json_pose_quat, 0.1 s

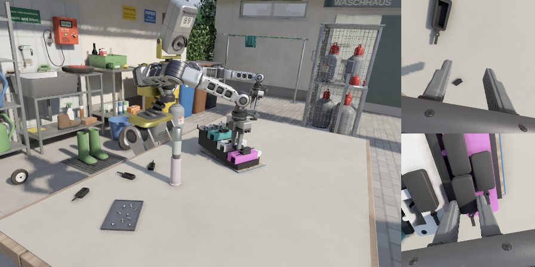R 555 -186 98, 0 1 -100, 91 -42 0, 25. L 368 568 106, -1 -19 -98, 75 -65 12, 45. Base. Camera 960 -1260 526, -46 83 -32, 86 50 7
{"right": {"position": [0.555, -0.186, 0.098], "rotation": [0.003, -0.842, -0.539, -0.002], "gripper": 0.025}, "left": {"position": [0.368, 0.568, 0.106], "rotation": [0.087, 0.907, 0.410, -0.045], "gripper": 0.045}, "base": [0.000, 0.000, 0.000]}

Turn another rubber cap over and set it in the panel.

{"right": {"gripper": 0.000}, "left": {"position": [0.368, 0.611, 0.089], "rotation": [0.034, 0.922, 0.386, -0.019]}}
